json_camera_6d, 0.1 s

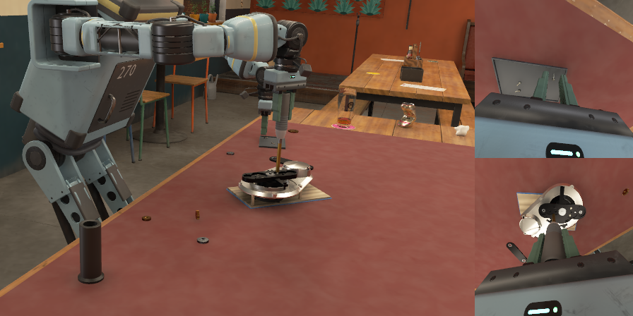R 117 -110 1454, -6 95 30, -75 15 -64, 31. L 101 -103 2096, -6 96 29, 13 -28 95, 22. Base. Camera 532, 6 -96 -29
{"right": {"position": [0.117, -0.110, 1.454], "rotation": [0.659, 0.263, -0.705, -0.750, 0.151, -0.644], "gripper": 0.031}, "left": {"position": [0.101, -0.103, 2.096], "rotation": [-0.989, -0.094, 0.110, 0.133, -0.278, 0.951], "gripper": 0.022}, "base": [0.000, 0.000, 0.000]}

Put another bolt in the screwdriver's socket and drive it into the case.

{"right": {"position": [0.117, -0.108, 1.454], "rotation": [0.659, 0.263, -0.704, -0.749, 0.151, -0.645], "gripper": 0.000}, "left": {"position": [0.100, -0.104, 2.096], "rotation": [-0.989, -0.094, 0.111, 0.133, -0.278, 0.951], "gripper": 0.022}, "base": [0.000, 0.000, 0.000]}
